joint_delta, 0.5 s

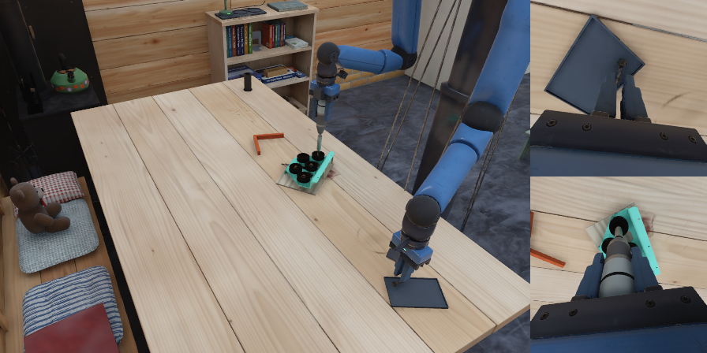R joints 6 -18 124 0 -106 -26, 316 -239 217, 0 0 -100, -35 94 0, 36. L joints 20 10 63 0 -73 160, 451 348 45, 1 0 -100, 0 -100 0, 13. Torso joints 843. Base. Camera 1120 784 891, -39 -70 -60, -88 48 1

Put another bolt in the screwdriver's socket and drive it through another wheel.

R499497482499522500464 B500500500
